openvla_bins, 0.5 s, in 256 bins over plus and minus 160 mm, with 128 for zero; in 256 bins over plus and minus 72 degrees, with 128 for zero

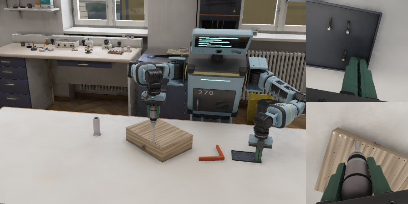R 2 70 1606, -1 93 36, -97 -10 23, 33. L 538 290 1648, -3 95 30, 97 10 -23, 2. Base. Camera 1643, 1 -93 -37

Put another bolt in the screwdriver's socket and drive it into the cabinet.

128 128 128 128 128 128 0 128 124 126 128 128 128 0 128 128 128
